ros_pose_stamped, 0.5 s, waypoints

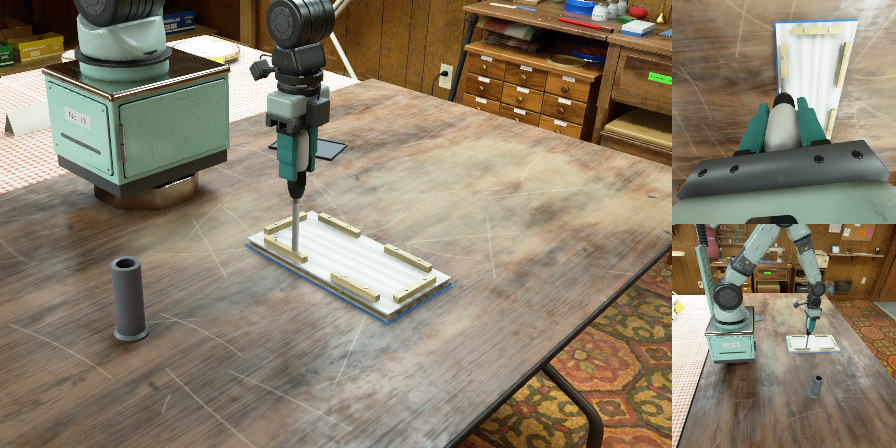R 393 -7 173, 0 0 -100, -12 99 0, 35. Camera 1155 -823 655, -57 68 -46, 75 66 5
pose: {position: {x: 0.3933, y: -0.0067, z: 0.1733}, orientation: {x: -0.060, y: 0.998, z: 0.000, w: 0.001}}
gripper: {position: 0.0345}

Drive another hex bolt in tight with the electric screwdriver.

pose: {position: {x: 0.3928, y: -0.0057, z: 0.1683}, orientation: {x: -0.060, y: 0.998, z: 0.000, w: -0.002}}
gripper: {position: 0.0246}
